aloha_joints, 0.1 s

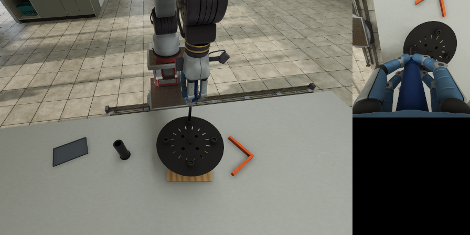R joints -5 27 86 -2 68 -1, 871 38 315, -2 -3 -100, 99 11 -2, 3, tips 18 -9 146, 18 10 146, -18 10 146, -18 -9 146. Torso joints 394. Base. Camera 1235 -47 672, -62 6 -78, 13 99 -3
[-0.080, 0.467, 1.502, -0.037, 1.195, -0.015, 0.03, 0.018, -0.009, 0.146, 0.018, 0.010, 0.146, -0.018, 0.010, 0.146, -0.018, -0.009, 0.146, 0.394, 0.000, 0.000, 0.000]

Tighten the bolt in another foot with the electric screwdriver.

[-0.079, 0.468, 1.505, -0.037, 1.189, -0.015, 0.00, 0.016, 0.007, 0.138, 0.022, -0.016, 0.131, -0.014, -0.015, 0.132, -0.014, 0.015, 0.132, 0.394, 0.000, 0.000, 0.000]
